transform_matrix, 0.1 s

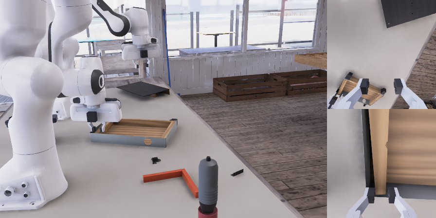R 227 -40 52, 0 -1 -100, 93 -37 0, 23. L 474 361 222, 0 0 -100, 99 17 0, 44. Camera 260 -1189 486, 19 93 -31, 98 -21 -4
right matrix: 0.373 0.928 -0.002 0.227 0.928 -0.373 -0.007 -0.040 -0.008 0.001 -1.000 0.052; gripper: 0.023
left matrix: -0.172 0.985 0.002 0.474 0.985 0.172 0.001 0.361 0.000 0.002 -1.000 0.222; gripper: 0.044

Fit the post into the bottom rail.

right matrix: 0.381 0.924 -0.001 0.228 0.924 -0.381 -0.016 -0.036 -0.016 0.005 -1.000 0.058; gripper: 0.027
left matrix: -0.171 0.985 0.002 0.474 0.985 0.171 0.001 0.361 0.001 0.002 -1.000 0.222
